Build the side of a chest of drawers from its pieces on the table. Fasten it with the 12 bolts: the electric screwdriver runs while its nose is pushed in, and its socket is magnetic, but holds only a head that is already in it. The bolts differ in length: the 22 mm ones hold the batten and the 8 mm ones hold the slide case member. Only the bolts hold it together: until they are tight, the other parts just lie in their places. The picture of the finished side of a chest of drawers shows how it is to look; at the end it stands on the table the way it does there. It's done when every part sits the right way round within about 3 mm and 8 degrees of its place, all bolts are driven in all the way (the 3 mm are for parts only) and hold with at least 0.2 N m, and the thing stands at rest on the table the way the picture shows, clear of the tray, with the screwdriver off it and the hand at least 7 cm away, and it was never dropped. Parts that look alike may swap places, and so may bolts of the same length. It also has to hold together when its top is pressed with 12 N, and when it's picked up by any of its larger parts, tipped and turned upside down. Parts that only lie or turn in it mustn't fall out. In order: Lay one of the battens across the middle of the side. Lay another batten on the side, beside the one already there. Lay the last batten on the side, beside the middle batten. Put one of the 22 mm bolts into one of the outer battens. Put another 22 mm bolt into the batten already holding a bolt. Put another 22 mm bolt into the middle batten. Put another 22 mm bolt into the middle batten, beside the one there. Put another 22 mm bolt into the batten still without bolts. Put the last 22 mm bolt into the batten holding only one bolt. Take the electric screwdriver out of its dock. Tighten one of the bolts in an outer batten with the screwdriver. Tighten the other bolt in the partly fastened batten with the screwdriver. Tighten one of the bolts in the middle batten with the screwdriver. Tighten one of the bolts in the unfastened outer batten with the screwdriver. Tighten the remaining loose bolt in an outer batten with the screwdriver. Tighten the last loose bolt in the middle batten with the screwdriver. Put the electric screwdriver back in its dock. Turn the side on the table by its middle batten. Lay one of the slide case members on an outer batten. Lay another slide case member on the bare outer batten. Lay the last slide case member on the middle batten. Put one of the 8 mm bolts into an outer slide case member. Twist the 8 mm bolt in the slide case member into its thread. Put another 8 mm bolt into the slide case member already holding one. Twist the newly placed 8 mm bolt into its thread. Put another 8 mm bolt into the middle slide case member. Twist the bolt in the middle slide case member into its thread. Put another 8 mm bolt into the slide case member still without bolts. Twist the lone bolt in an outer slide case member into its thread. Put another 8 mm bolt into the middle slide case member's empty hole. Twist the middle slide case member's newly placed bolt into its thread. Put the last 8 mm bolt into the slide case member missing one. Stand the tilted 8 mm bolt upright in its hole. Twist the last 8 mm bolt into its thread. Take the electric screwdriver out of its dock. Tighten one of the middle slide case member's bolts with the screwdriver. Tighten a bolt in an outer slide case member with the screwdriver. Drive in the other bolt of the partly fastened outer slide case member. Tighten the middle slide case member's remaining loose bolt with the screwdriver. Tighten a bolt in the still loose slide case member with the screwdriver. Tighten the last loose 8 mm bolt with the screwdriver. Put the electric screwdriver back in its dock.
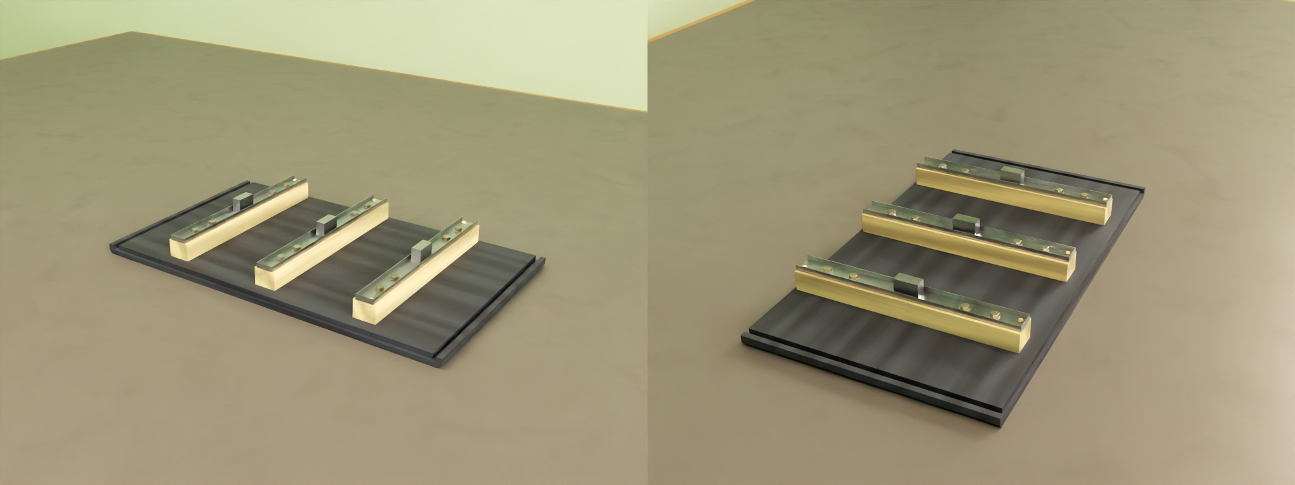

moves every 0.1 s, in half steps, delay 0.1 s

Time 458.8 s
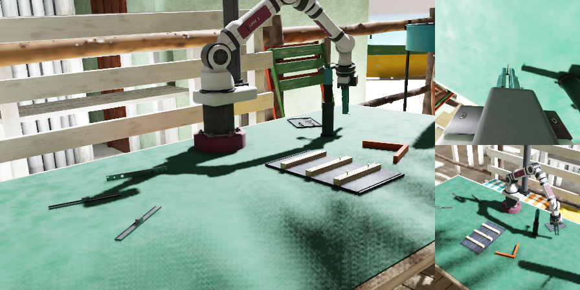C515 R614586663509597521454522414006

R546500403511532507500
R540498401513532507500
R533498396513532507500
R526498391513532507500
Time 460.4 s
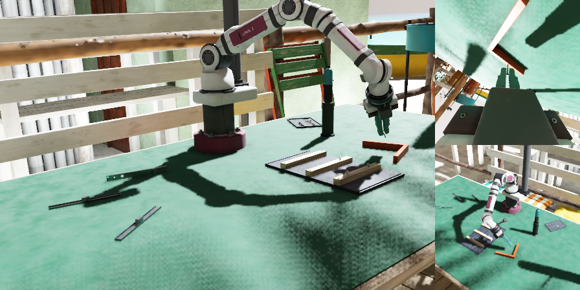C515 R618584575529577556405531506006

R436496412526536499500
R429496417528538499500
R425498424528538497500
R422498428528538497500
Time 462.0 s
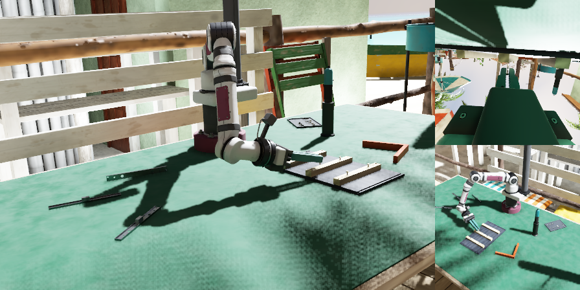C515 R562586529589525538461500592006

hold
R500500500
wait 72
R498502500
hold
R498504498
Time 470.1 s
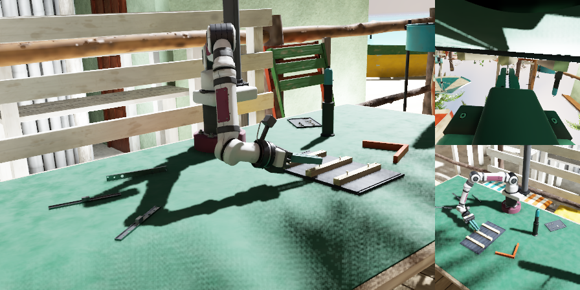C515 R562588529589526538461500592006

hold
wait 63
R502504500
R502506502
hold
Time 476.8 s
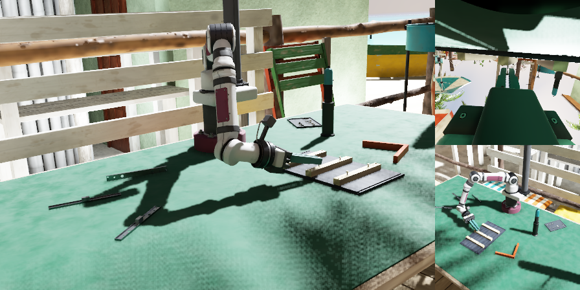C515 R562588529589526538461500592006

hold
hold
hold
hold
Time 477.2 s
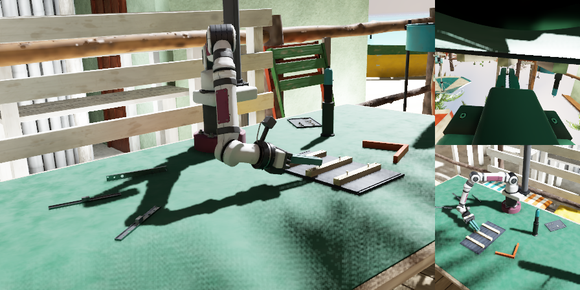C515 R562588529589526538461500592006

hold
hold
hold
hold
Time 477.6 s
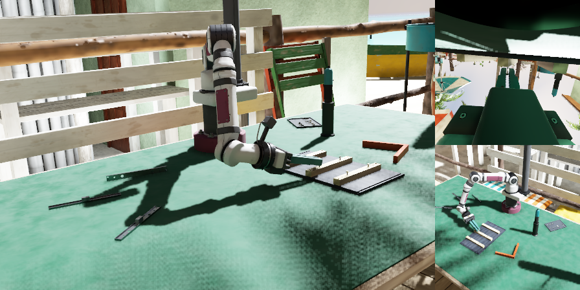C515 R562588529589526538461500592006

hold
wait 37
R500504498
R498508498
hold
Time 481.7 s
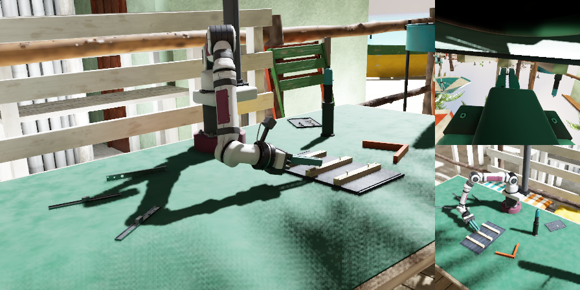C515 R562589529589526538461500592006

R500502500500502500514
R500500500500502500505
R500500500500500500500
hold
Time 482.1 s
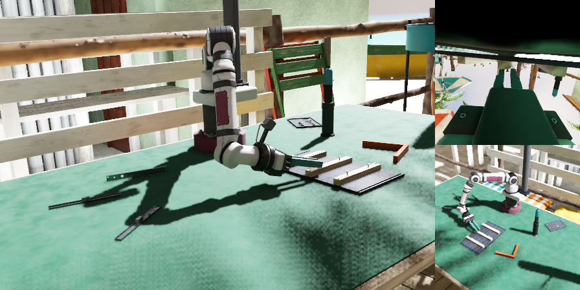C515 R562589529589526537462500592013

hold
hold
hold
hold
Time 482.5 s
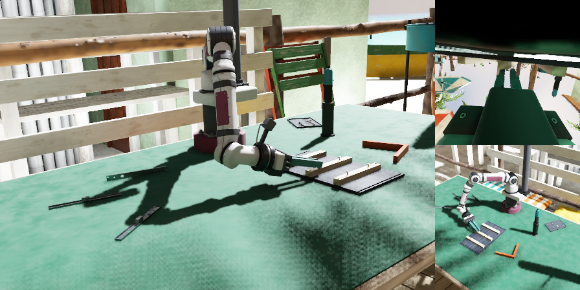C515 R562590529589526537461500592011

hold
hold
hold
hold
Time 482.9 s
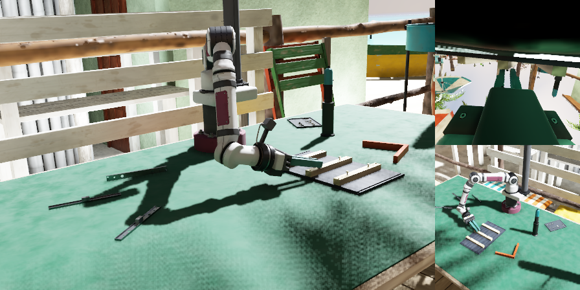C515 R562590529589526537461500592011

hold
hold
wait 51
R500492500
R500478500
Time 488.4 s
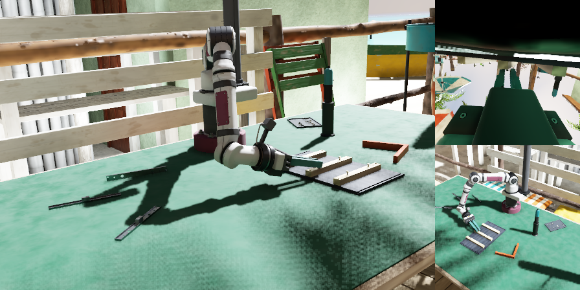C515 R562590529589526537461500592011

R511468509505496506500
R533464529512486515500
R555468548516476522500
R569478561521470528500
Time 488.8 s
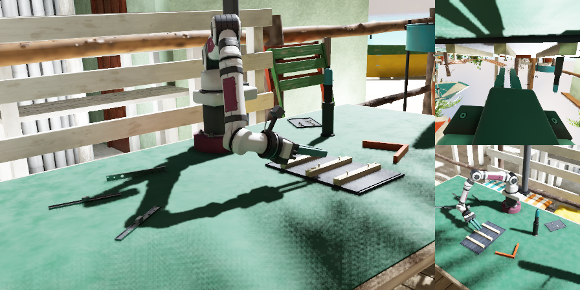C515 R567583533584530545456492589011

R576486572526468533500
R577492580524470536500
R571494585520470538500
R568492587516472540500
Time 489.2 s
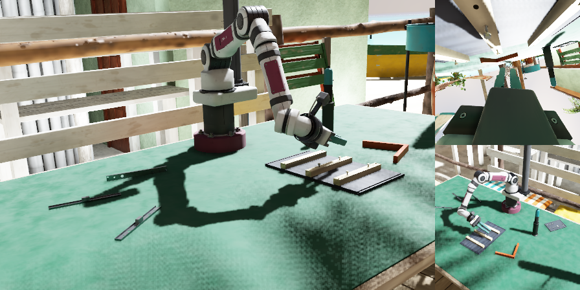C515 R582580548562540567443465574011

R564490592511474543500
R556492593507476544500
R550494593505476544500
R547496598500478542500
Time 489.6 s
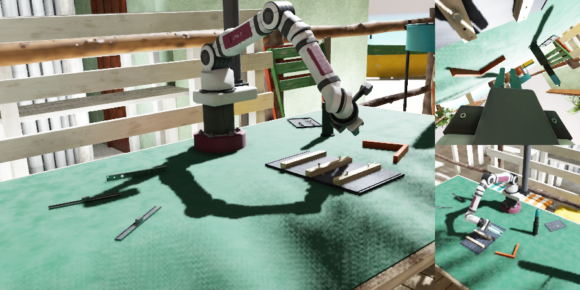C515 R595578568533550580445441560011

R543498602497482543500
R535500603493484543500
R527502602488484541500
R521504602484486540500
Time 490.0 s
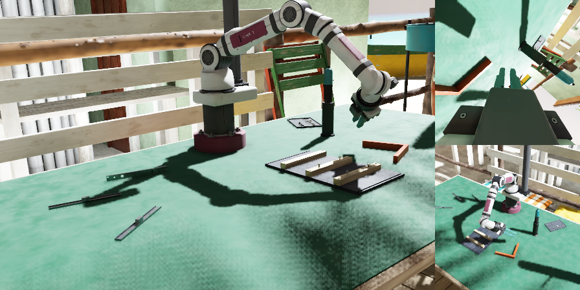C515 R603578589504560580459428555011

R517504603482488538500
R513506605478490537500
R508508608476490535500
R499506607473492533500
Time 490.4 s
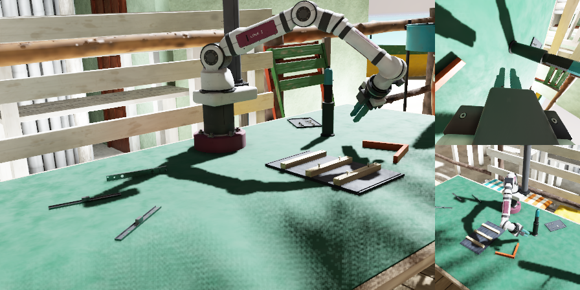C515 R606579609481568571472427562011

R493506605471494529500
R489508604469494525500
R483512600466494522500
R478512599466496518500
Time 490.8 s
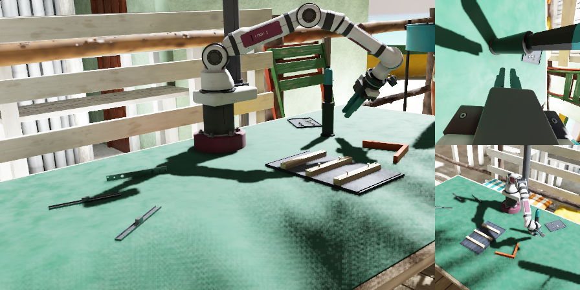C515 R605581631461575553484438576011

R472512600465498516500
R466514600463500512500
R460516599463500508500
R456514595464500506500
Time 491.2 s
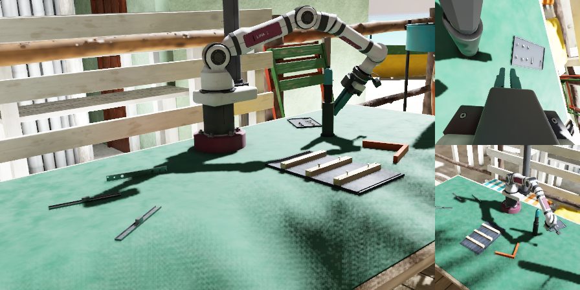C515 R599584652450582530488459591011

R456514593464502502500
R453514591464502500500
R456518581468502497500
R464524562474502497500
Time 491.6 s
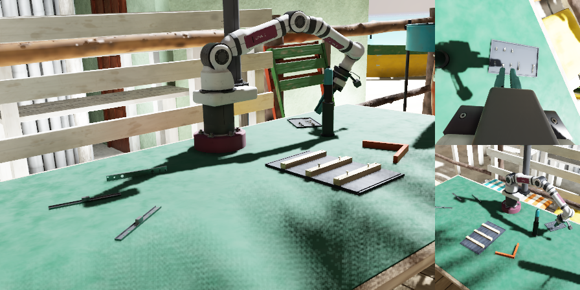C515 R590587672449586506489486598011

R478530541484502498500
R490532519
R497526506
R500514500
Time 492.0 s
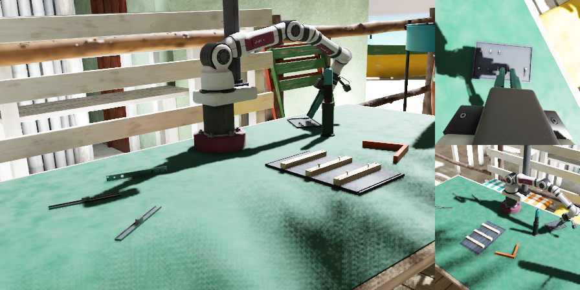C515 R584593682450587494489500599011

R502504500500500500500
hold
hold
hold
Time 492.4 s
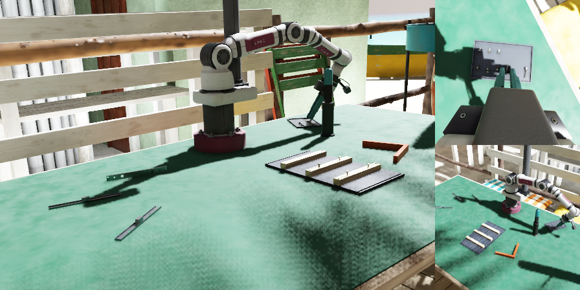C515 R584594682450586495489500599011

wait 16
R500504500500498500500
R500508498500496500500
R500510498
R502508498
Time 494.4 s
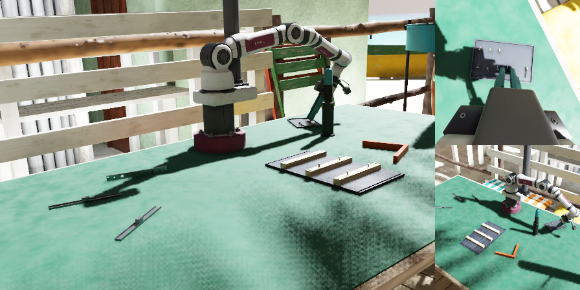C515 R584595682450586494488500599011

R502506500
hold
hold
R500502500500500500489
hold
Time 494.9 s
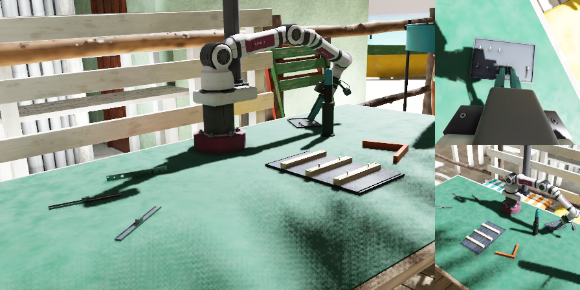C515 R585596682450586494488500599011

hold
hold
hold
hold
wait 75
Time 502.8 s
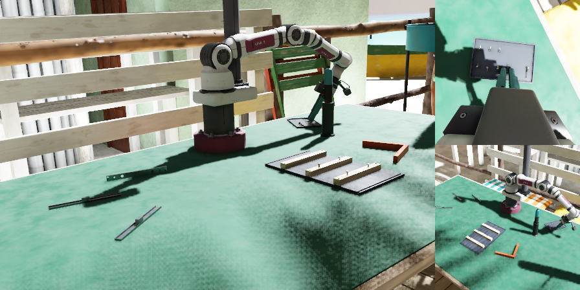C515 R585596682450586494488500599006

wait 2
R500490498
R502474496502500500500
R516466480510498499500
R532468458518496498500
R546478437528494499500
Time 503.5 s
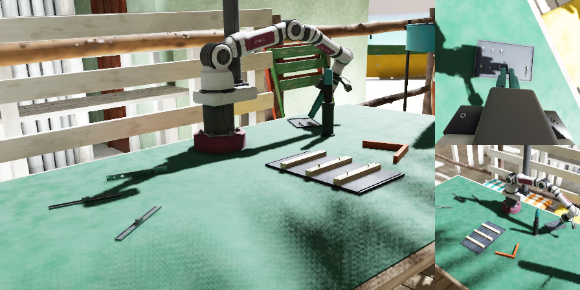C515 R585593681450587495487498599006

R556488420534492498500
R559492411538490494500
R554490408537490490500
R548492404535490488500
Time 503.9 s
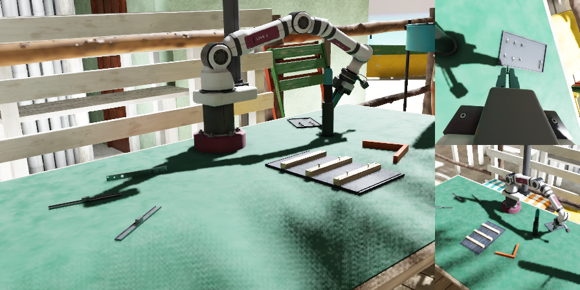C515 R596589666451586512483477596006

R542494403535490486500
R536496402534492482500
R529496398534492478500
R519496395531492475500
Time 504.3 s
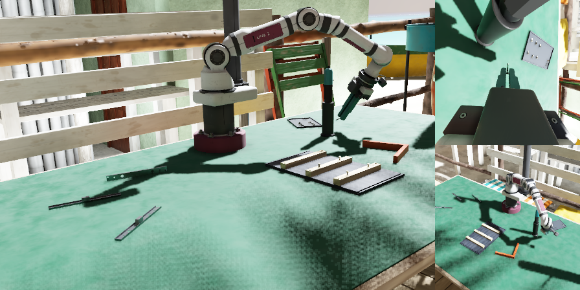C515 R605587646458584533473453584006

R511494396529492473500
R503492397527492471500
R497492396527494469500
R489494395522496465500
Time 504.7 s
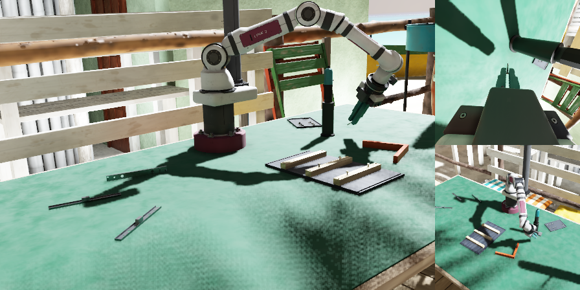C515 R609586621474580554457440568006

R481494395520496464500
R471494399516498464500
R463494401514500462500
R454494406510502461500
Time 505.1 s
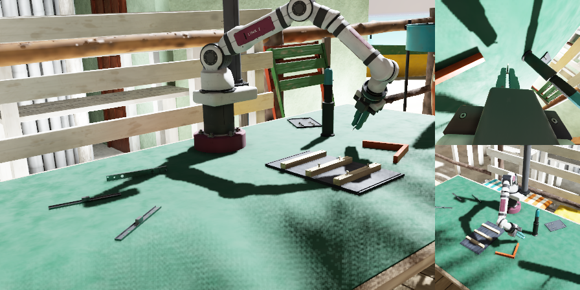C515 R605584599494574566440444557006

R446494411508504461500
R437494416504506461500
R429492419500508462500
R424494426496512464500
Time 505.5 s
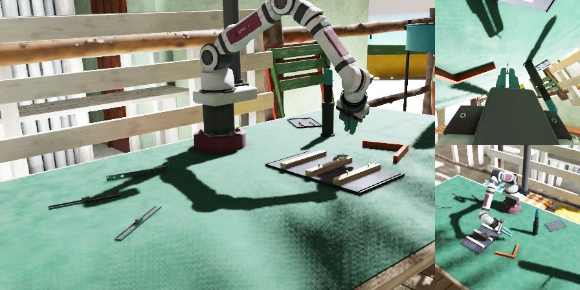C515 R594583579519568571427461556006

R418496432492514465500
R415496441490516467500
R412496451489516469500
R425504462491514475500
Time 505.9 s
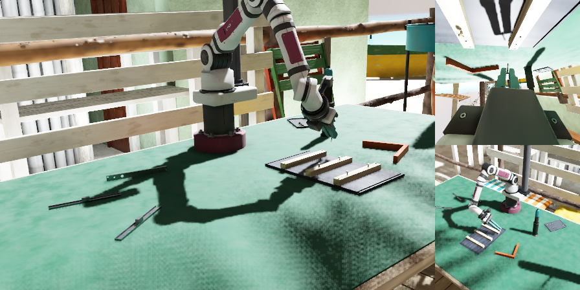C515 R577581565545562564427485566006

R447516474494508483500
R470526487497504490500
R490528497
R498520500
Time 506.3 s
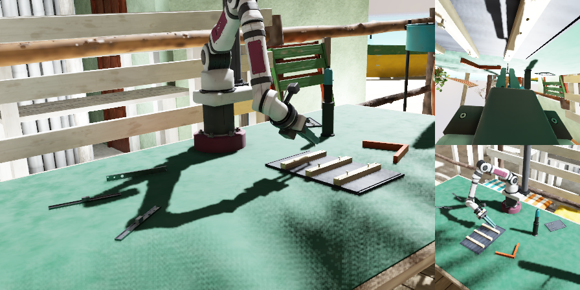C515 R565584558559557557431499572006

hold
hold
hold
hold
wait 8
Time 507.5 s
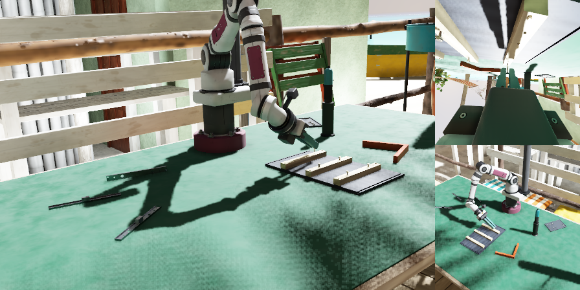C515 R565586558559557557431499572006

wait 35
R502502500
hold
R500504502
hold
R500504500
